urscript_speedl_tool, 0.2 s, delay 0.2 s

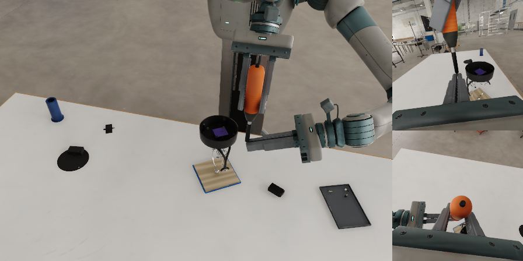R 125 497 612, -15 82 -55, -97 0 25, 36. L 140 635 623, -96 27 8, 8 0 100, 2. Base. Camera 1626, 0 68 73, 100 1 0

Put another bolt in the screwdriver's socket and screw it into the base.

speedl(in_tool([0.000, 0.000, 0.000, 0.00, 0.00, 0.00]), a=5) # right
rq_move(202) # right
speedl(in_tool([0.006, 0.001, 0.005, -0.01, 0.43, 0.00]), a=5) # left
rq_move(244) # left
set_base([0.000, 0.000, 0.00])
